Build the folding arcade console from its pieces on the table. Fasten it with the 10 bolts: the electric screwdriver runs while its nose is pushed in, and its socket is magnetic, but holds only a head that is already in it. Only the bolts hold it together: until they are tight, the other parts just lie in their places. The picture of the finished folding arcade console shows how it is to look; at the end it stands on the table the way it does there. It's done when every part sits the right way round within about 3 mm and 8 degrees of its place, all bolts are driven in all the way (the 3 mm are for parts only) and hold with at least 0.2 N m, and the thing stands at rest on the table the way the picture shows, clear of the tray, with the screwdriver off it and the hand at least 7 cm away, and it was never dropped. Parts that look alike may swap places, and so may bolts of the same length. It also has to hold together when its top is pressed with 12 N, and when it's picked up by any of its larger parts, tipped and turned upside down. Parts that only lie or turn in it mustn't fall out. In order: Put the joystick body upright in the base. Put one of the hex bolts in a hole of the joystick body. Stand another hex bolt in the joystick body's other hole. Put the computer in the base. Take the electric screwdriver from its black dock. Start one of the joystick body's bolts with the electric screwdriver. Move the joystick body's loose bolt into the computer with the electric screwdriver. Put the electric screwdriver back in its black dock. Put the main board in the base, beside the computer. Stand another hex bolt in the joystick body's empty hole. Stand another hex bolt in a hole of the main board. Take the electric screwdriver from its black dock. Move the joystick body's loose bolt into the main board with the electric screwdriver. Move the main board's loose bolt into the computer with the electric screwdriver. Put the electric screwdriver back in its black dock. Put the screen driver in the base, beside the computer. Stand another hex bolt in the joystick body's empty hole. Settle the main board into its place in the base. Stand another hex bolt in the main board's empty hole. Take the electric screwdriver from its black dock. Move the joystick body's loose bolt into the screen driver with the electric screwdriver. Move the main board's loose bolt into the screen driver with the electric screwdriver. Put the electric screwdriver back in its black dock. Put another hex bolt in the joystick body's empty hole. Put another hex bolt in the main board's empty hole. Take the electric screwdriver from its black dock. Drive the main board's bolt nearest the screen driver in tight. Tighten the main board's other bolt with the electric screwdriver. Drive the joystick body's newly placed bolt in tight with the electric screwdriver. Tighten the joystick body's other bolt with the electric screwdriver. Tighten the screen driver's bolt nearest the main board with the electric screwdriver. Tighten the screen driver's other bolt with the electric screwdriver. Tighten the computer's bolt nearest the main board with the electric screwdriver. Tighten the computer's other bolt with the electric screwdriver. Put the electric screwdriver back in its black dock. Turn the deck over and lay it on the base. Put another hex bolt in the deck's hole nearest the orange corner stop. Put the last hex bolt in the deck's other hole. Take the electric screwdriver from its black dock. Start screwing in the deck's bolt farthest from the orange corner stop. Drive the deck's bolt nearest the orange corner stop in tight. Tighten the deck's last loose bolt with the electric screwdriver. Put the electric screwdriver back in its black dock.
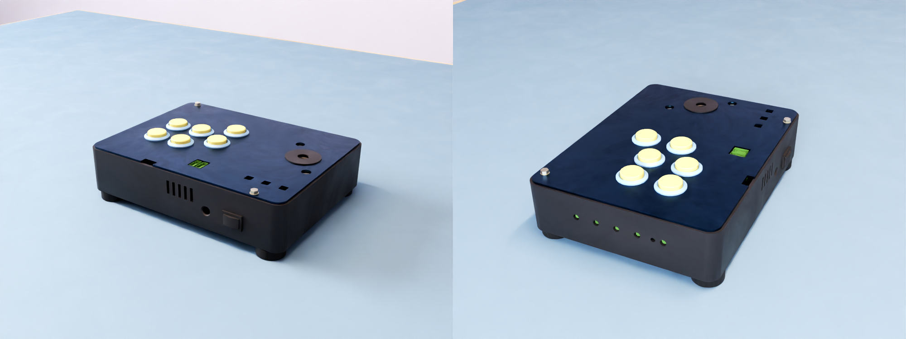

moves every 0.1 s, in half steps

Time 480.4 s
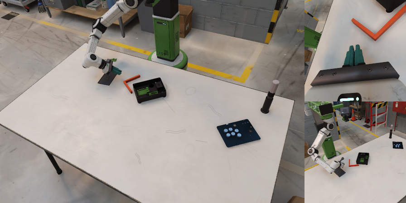C546 R422772584571569513489529405006e383717658

R586490448540534529500
R583488451538538530500e491502428
R583486451536540531500
R582484449534540532500
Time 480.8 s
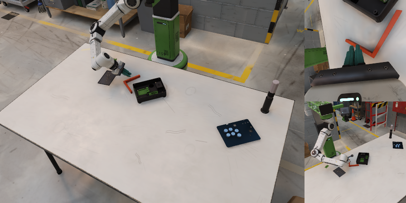C546 R440770573558579517457548423006e381717642

R582486449532542533500e507498395
R582488449531544534500
R580488450528544533500
R578488451526546534500e536496381
